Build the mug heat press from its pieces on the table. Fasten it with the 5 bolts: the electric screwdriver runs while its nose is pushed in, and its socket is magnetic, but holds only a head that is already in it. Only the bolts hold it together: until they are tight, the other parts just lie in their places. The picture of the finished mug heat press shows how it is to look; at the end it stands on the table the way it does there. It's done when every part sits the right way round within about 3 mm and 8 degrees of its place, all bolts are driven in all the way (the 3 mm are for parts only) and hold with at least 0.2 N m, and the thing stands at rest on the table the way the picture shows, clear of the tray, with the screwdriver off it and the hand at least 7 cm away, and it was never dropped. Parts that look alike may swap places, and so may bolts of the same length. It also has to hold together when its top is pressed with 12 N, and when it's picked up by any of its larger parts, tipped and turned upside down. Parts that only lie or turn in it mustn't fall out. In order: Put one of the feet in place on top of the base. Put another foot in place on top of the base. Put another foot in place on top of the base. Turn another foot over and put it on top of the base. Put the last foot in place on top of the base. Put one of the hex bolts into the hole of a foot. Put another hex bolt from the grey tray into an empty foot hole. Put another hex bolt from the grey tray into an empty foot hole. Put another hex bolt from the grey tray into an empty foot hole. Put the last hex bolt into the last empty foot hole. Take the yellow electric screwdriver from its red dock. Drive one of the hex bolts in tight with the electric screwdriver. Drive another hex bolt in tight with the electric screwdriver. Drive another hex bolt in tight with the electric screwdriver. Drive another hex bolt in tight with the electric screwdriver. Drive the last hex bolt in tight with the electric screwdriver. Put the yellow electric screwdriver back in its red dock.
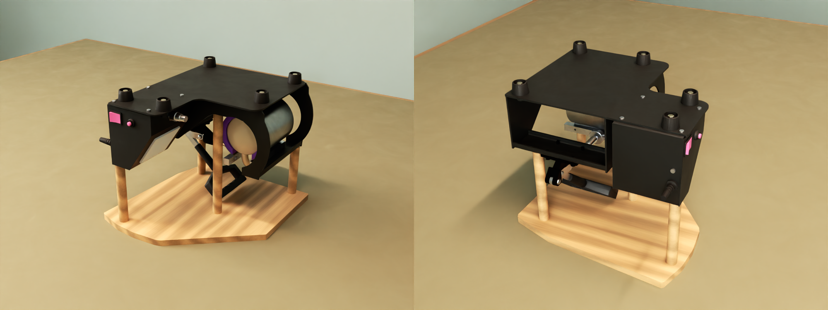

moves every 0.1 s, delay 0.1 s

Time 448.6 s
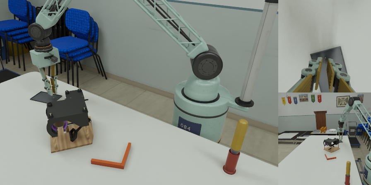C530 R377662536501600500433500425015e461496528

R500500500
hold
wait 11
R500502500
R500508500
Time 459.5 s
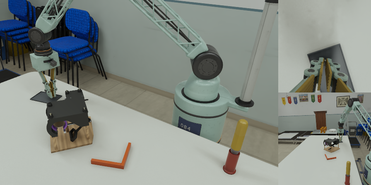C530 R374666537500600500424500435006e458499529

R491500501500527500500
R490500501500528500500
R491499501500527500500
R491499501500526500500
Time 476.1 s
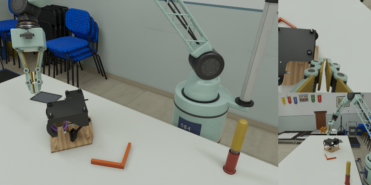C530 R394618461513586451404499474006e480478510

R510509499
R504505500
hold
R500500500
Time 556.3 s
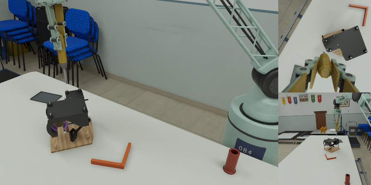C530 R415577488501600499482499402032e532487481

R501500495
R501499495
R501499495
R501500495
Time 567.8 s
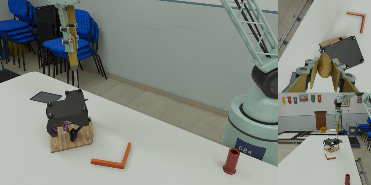C530 R428578484500600498482498402032e544477480

R504502500
R503502500
R502502499
R502502500
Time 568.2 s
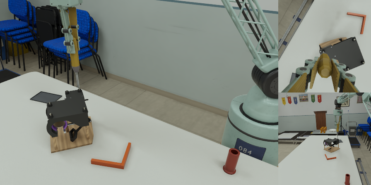C530 R429579484501600498482498402032e545476480

R502503500
R501503500
R500503500
R500503500
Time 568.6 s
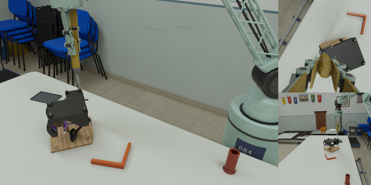C530 R430581484501600498482498402032e545476480

R500505500
R500506500
R500506500
R500506499
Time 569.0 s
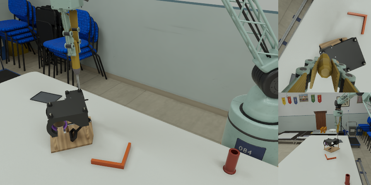C530 R429582484500600498482498402032e545476480

hold
R501506499
hold
hold
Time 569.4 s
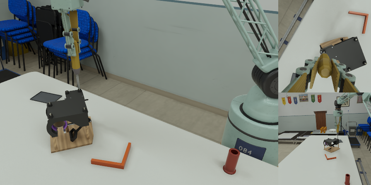C530 R430582484500600499482499402032e545476479

hold
R500504500
hold
R500505500
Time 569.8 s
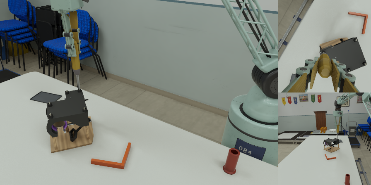C530 R430583484500600499482499402032e545476479

R500504500
hold
R500505499
R500505499
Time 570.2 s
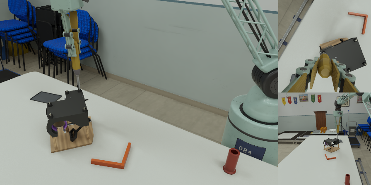C530 R430583484501600499482499402032e545476480

hold
hold
hold
hold
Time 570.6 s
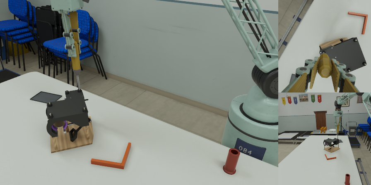C530 R430583484501600499482499402032e545476480

hold
R500504500
hold
hold
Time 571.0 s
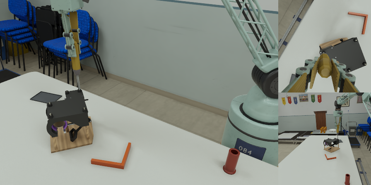C530 R430583484501600499482499402032e545476480

hold
hold
hold
R500505500
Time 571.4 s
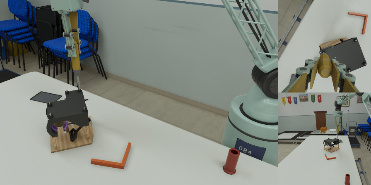C530 R430583484501600499482499402032e545476480

hold
hold
hold
R500504499
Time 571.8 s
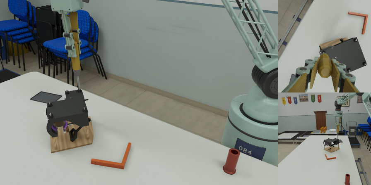C530 R430583484501600498482498402032e545476480

hold
hold
hold
hold
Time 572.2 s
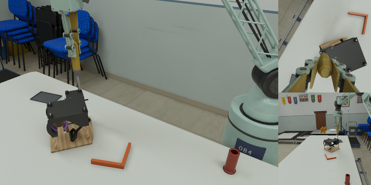C530 R430583484501600499482499402032e545476480

R500505500
hold
hold
hold
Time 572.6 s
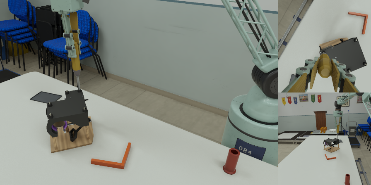C530 R430584484501600498482499402032e545476480

hold
hold
hold
R500505499
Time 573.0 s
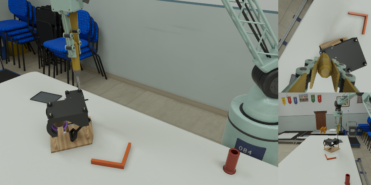C530 R430584484501600498482499402032e545476480

hold
hold
hold
hold
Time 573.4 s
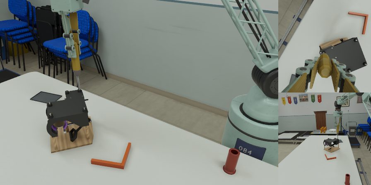C530 R430584484501600499482499402032e545476480

hold
hold
hold
hold
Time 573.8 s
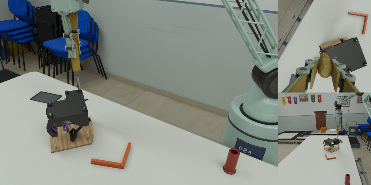C530 R430584484501600499482499402032e545476480

R500504500
hold
hold
hold
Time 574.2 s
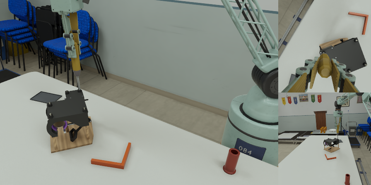C530 R430584484501600498482499402032e545476480

R500503499
R500496499
R499486499
R493481492
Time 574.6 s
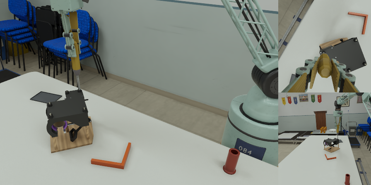C530 R430582484501600499482499402032e545476479

R484478483
R476487473
R471497466
R467501463
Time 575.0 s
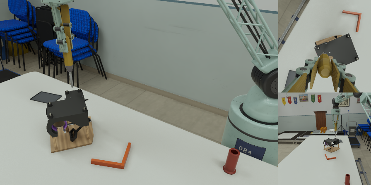C530 R421576474501600498481499402032e537482475

R467502464
R469501466
R471501468
R477501474
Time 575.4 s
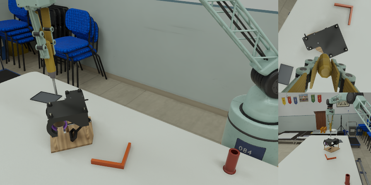C530 R408576459502600499481499402032e524495467

R483501482
R492500491
R497499497
hold
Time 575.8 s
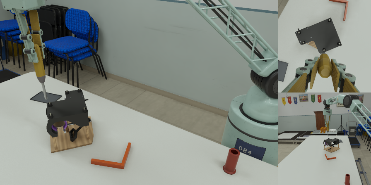C530 R403577454501600498482499402032e520500465

hold
hold
hold
hold
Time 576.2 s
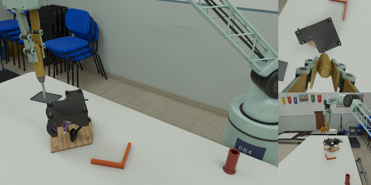C530 R403577454501600498482498402032e520499465

hold
hold
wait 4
R501499500
R503500499
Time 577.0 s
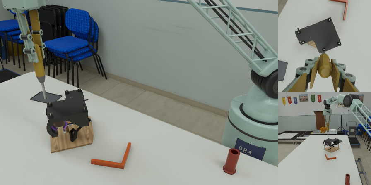C530 R403577454501600498482498402032e520499465

R504501499
R505501499
R505502499
R504502499
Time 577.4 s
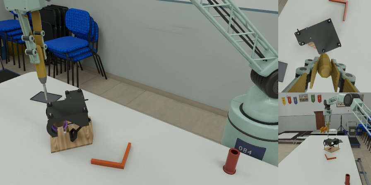C530 R405578453501600498482498402032e522497465

R504502499
R504502500
R503502500
R501503500
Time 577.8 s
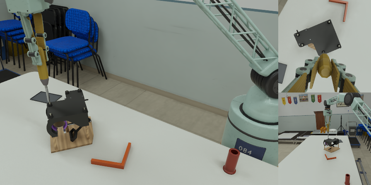C530 R406580453501600498482498402032e524495465

R501504499500500499500
R500504500
R500503500
R500504500
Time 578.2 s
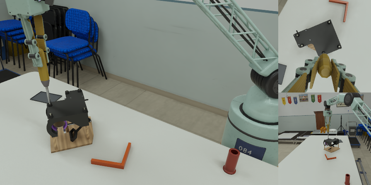C530 R406581453501600498482498402032e523496465

R500505500
R500506500
R500506500
R500506500
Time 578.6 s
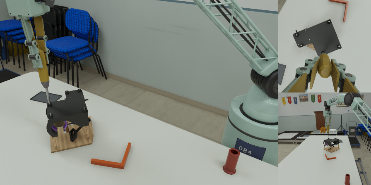C530 R406582453500600497482498402032e524495465

R501507500
R501507500
hold
hold
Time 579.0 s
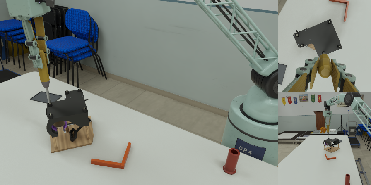C530 R406583453501600499482499402032e523496464

hold
hold
hold
R500505499
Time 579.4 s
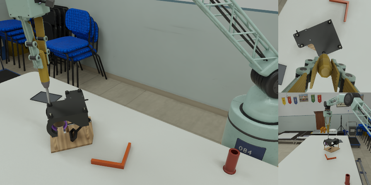C530 R406583454501600498481499402032e523496465

hold
R500506500
R500505500
hold
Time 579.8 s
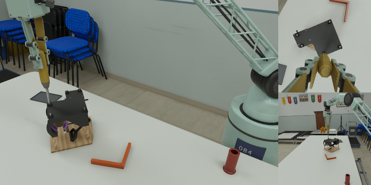C530 R406583453501600499482499402032e523496464

hold
hold
hold
hold
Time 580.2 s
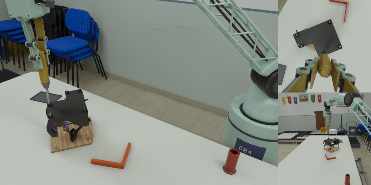C530 R406583453501600499482499402032e523496464

R500505500
hold
hold
hold
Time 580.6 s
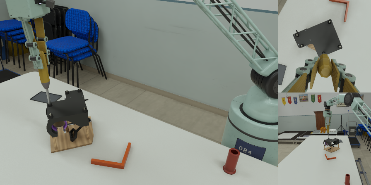C530 R407583453501600499482499402032e523496465

hold
hold
hold
hold
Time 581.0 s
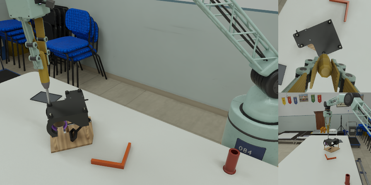C530 R407583453501600499482499402032e523496465

R500505500
hold
hold
hold
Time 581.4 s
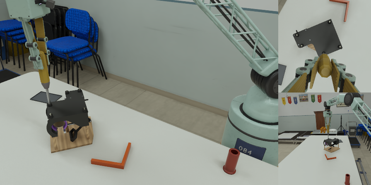C530 R407583453501600499482499402032e523496465

hold
hold
hold
hold
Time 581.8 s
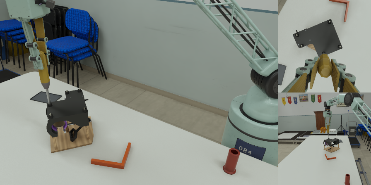C530 R407583453501600499482499402032e523496465

hold
R500505500
hold
hold
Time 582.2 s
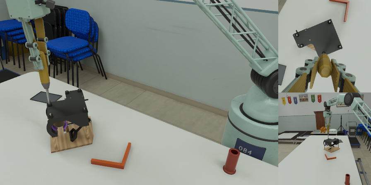C530 R407584453501600499482499402032e523495465

hold
R499505499
hold
hold
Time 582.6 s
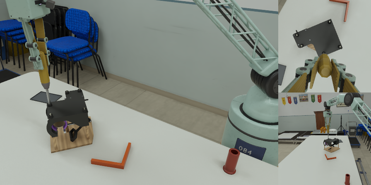C530 R406584453501600499482499402032e523496464

hold
hold
hold
hold
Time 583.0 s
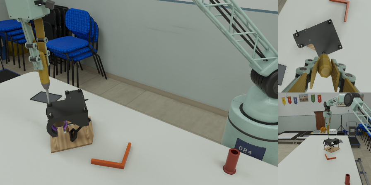C530 R406584453501600499482499402032e523496464

R500505500
hold
hold
hold
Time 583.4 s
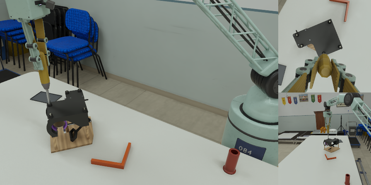C530 R406584453501600499482499402032e523496464

hold
hold
hold
hold
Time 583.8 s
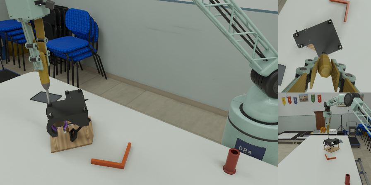C530 R406584453501600499482499402032e523496465

R500501500
R500492500
R501484496
R503479485
